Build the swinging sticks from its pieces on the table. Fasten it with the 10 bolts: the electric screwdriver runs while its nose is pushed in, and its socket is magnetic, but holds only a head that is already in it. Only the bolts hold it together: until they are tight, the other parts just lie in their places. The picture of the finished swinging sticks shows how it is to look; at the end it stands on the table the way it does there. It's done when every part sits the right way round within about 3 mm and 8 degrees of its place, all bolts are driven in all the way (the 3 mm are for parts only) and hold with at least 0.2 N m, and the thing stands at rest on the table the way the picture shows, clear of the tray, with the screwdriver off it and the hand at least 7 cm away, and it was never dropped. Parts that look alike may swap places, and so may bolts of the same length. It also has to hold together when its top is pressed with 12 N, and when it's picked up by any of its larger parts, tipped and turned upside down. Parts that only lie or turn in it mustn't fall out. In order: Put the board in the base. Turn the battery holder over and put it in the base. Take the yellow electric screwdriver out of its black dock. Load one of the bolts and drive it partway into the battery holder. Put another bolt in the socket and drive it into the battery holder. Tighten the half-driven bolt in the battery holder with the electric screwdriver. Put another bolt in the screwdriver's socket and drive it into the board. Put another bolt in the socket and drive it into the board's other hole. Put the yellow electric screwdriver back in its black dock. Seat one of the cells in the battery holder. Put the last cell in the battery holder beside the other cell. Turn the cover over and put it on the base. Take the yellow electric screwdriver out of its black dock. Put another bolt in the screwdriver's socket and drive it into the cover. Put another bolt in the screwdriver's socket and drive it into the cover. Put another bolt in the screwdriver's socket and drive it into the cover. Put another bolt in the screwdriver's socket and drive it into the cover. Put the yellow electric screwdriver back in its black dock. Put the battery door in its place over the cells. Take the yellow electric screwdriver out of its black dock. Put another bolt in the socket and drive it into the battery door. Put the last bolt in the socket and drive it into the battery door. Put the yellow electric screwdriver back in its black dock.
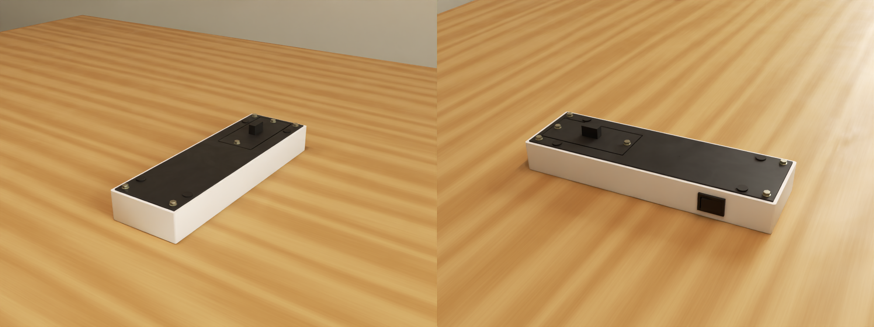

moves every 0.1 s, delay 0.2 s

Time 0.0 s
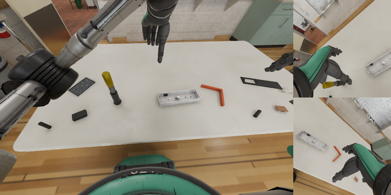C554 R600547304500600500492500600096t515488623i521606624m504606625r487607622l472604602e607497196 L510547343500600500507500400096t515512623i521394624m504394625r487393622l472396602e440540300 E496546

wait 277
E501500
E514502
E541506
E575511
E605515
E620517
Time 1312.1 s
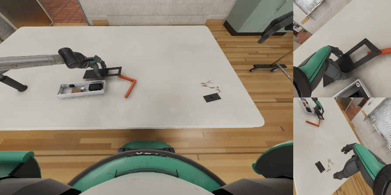C561 R601546320497600500436498576085t515497624i523597625m506596625r490540566l479539560e625551239 L431617364508600502496503400065t515493625i524413626m506413625r490457556l478458551e385531274 E500552

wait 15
L499496499
L498491497i499509500
L496484494499499500500
L494479492499499501500
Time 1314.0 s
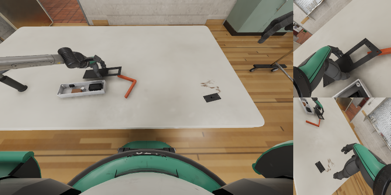C561 R601546320497600500436498576085t515497624i523597625m506596625r490540566l479539560e625551239 L431616364508600502496503400065t516493625i524413626m506413625r490457556l478458551e385531274 E500552

L491478488500498502500
L489481484500498502500
L485487479499497502500
L481493475499497503500
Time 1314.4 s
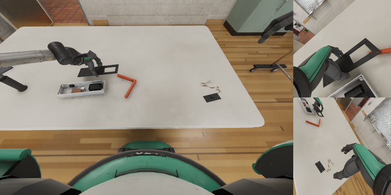C561 R601546320497600500436498576085t515497624i523597625m506596625r490540566l479539560e625551239 L428609360507600502498502400065t516493625i523413626m506413625r490457556l478458551e382529269 E500552

L479497473499497503500
L479499472499496503500t500481499
L479499472499496503500
L479499472499496504500
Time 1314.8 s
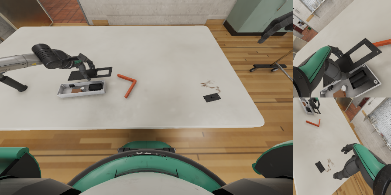C561 R601546320497600500436498576085t515497624i523597625m506596625r490540566l479539560e625551239 L420606350503600502502502400065t516493625i523413626m506413625r490457556l478458551e376529258 E500552

L480499474500497504500
L482499477500497503500
L486499482499498502500t500480498
L491499488499498501500
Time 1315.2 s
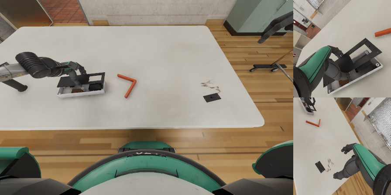C561 R601546320497600500436498576085t515497624i523597625m506596625r490540566l479539560e625551239 L412606339498600502508502400065t516494625i523413626m506414625r490457556l478458551e373532245 E500552

L496500494i500508500
hold
hold
hold
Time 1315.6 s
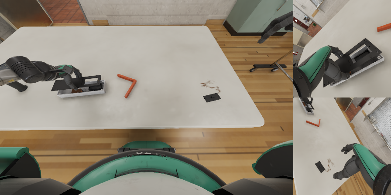C561 R601546320497600500436498576085t515497624i523597625m506596625r490540566l479539560e625551239 L408605335497600501510502401065t515493624i523413626m506414625r490457556l478458551e372533238 E500552

hold
hold
L500499500
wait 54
Li499509500
hold
hold
Lm501511498
hold
hold
hold
Lt501480499
hold
hold
Li499508500m499510498
hold
hold
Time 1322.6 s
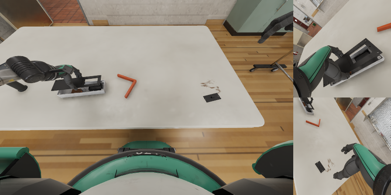C561 R601546320497600500436498576085t515497624i523597625m506596625r490540566l479539560e625551239 L408605335497600501510501401065t515494624i523413626m507414625r490457556l478458551e372533238 E500552

hold
hold
Li500508500
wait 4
L500501500499500499500
L500504500498501496500
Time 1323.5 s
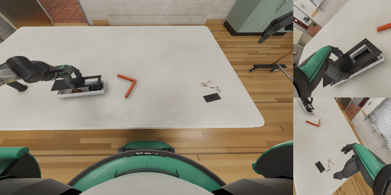C561 R601546320497600500436498576085t515497624i523597625m506596625r490540566l479539560e625551239 L408605335497600501510501401065t515494624i523413626m506414625r490457556l478458551e372533238 E500552

L499508500497501494500
L499511499497501492500
L499511499497501493500
L500509499499500495500
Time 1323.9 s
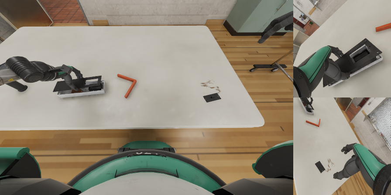C561 R601546320497600500436498576085t515497624i523597625m506596625r490540566l479539560e625551239 L408608335502600498509498400065t515493624i523413626m506414625r490457556l478458551e372533239 E500552

L500506500500500497500
L499504500
L498502501500501500500
L498501500501501501500
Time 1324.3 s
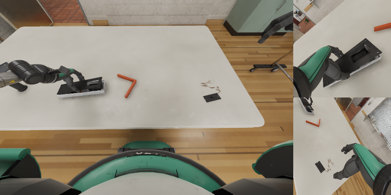C561 R601546320497600500436498576085t515497624i523597625m506596625r490540566l479539560e625551239 L408611335509600496508495400065t515493625i523413626m506414625r490457556l478458551e372534239 E500552

L498501500502500501500
L499502499504500502500
L500503499504499502500
L501503499504499502500
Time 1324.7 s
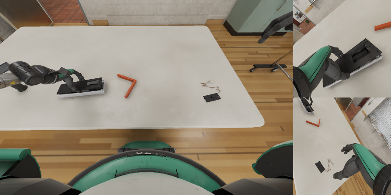C561 R601546320497600500436498576085t515497624i523597625m506596625r490540566l479539560e625551239 L408612335508600498508497400065t516493625i523413626m506414625r490457556l478458551e372534239 E500552

L501503500503499502500
L500502500501500502500
L500502500500500502500t500480499
hold
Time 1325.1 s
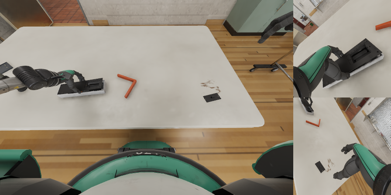C561 R601546320497600500436498576085t515497624i523597625m506596625r490540566l479539560e625551239 L408613335505600503509502400065t516493625i523413626m506414625r490457556l478458551e372534238 E500552

hold
hold
hold
Lt499480499
hold
hold
Lt499480498
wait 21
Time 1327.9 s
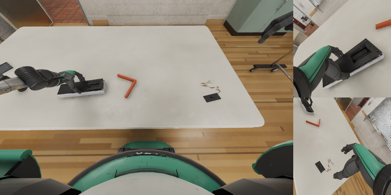C561 R601546320497600500436498576085t515497624i523597625m506596625r490540566l479539560e625551239 L408614335504600503509502400065t516493625i523413626m506414625r490457556l478458551e372534239 E500552

hold
hold
hold
hold
hold
hold
hold
hold
hold
Lt498480499
hold
hold
hold
hold
hold
Lt500480499
hold
hold
hold
hold
hold
hold
hold
hold
hold
hold
hold
hold
Lt501480499
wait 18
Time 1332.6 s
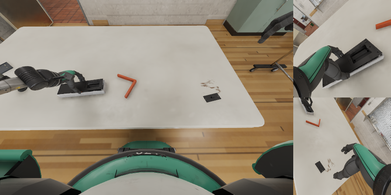C561 R601546320497600500436498576085t515497624i523597625m506596625r490540566l479539560e625551239 L408614335504600503509502400065t515494625i523413626m506414625r490457556l478458551e372534239 E500552

hold
hold
hold
Lm500510499
hold
hold
hold
hold
hold
hold
hold
hold
hold
hold
hold
Lt502480499
hold
hold
hold
hold
hold
hold
hold
hold
hold
Lt500480499
hold
hold
Lt501480498
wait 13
Lt500489500i500505500m500506500
Lt500499500i500501500m500501500
Lt500501500i500499500m500499500
Lt500501500i500498500m500498500
Lt500501500i500498500m500498500
Lt500502500i500497500m500497500
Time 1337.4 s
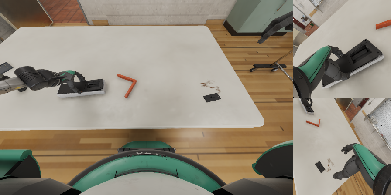C561 R601546320497600500436498576085t515497624i523597625m506596625r490540566l479539560e625551239 L408614335504600503509502400068t516495625i524412626m507412626r490457556l478458551e372534239 E500552

Lt500503500m500496500r500501501l500501501
Lm500497500r500502505l501502505
Lr500503507l501502506
Li500499500r500502507l501502506
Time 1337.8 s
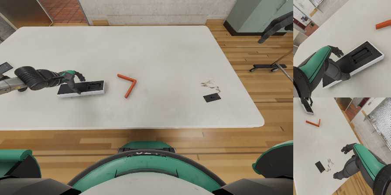C561 R601546320497600500436498576085t515497624i523597625m506596625r490540566l479539560e625551239 L408614335504600503509502400073t516497625i524409626m507409626r490457556l478458551e372534239 E500552

Lr500501505l500501504
Lt499500500
Ll500500502
hold
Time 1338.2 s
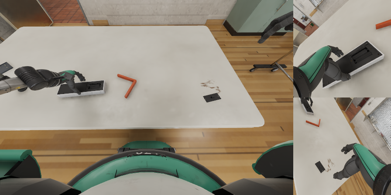C561 R601546320497600500436498576085t515497624i523597625m506596625r490540566l479539560e625551239 L408614335504600503509502400076t516499625i524408626m507407626r490460564l479461557e372534239 E500552

hold
hold
hold
hold
hold
Lr500500501
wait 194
Ri500501500
Rt500497500i499503500m500502500r500498508l500499502
Rt500494499i498506499m499506500r499505532l501499519
Rt500492499i498507499m498508500r497536553l498516542
Rt500494499i499506499m498508500r498565544l492549544
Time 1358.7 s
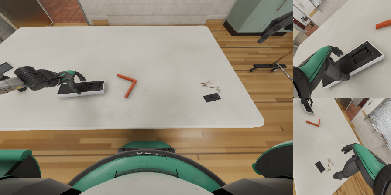C561 R601546320497600500436498576086t515496624i523598625m506597625r490540568l479539560e625551239 L408614335504600503509502400076t515499625i524408626m507407626r490460566l479461560e372534239 E500552

Rr498560521l490562523
Rr499528503l496543502
Rr500511498l500522493
Rl501509495
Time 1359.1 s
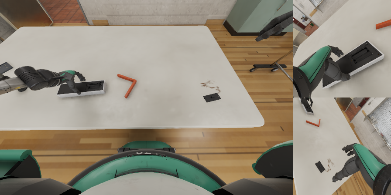C561 R601546320497600500436498576096t515488623i522606624m504606625r487601623l471591608e625551239 L408614335504600503509502400076t515499625i524408626m507407626r490460566l479461560e372534239 E500552

Rl500506497
Rr500502500
hold
hold
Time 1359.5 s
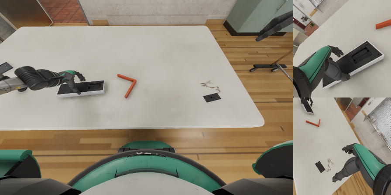C561 R601546320497600500436498576096t515488623i522606624m504606625r488606621l472602603e625551239 L408614335504600503509502400076t515499625i524408626m507407626r490460566l479461560e372534239 E500552

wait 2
R499500500501500500500 L500498500
R498500500502498500500 L500494499
R495500499505496500500 L500487499
R491501499509493500500 L499479499
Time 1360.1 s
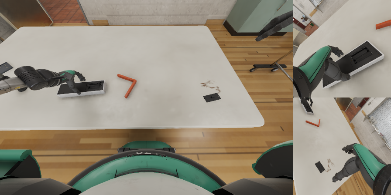C561 R601546320497600501435497576096t515488623i522606624m504606625r488607622l472604602e625551239 L408613335504600503509502400076t515499625i524408626m507407626r490460566l479461560e372534239 E500552

R488502499512491499500 L499470499
R486502500513489499500 L498463498
R485502500514488500500 L497459496499499500500
R485503500515488500500 L496456494
